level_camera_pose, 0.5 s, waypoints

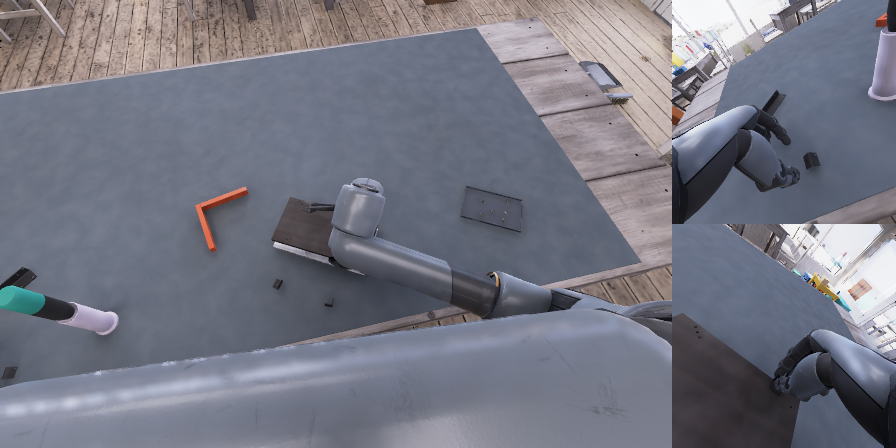R 50 626 353, 0 100 -1, 28 1 96, 0, tips 17 40 124, 24 54 124, 6 53 124, -14 43 56. L -686 649 19, 18 98 2, 29 -3 -96, 21, tips 17 -20 124, 26 -72 125, 6 -44 75, -13 -40 67. Base. Camera 694, 0 89 46, 100 0 0
R513656338500600499528501596000t500500500i500500500m500500500r500500500 L329662255518598502529497404021t500500500i500500500m500500500r500500500 B500500500

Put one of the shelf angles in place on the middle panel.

R513657338500600499528501596001t502514494i499491496m500493496r500500501 L329662255518598502529497404022i500501500
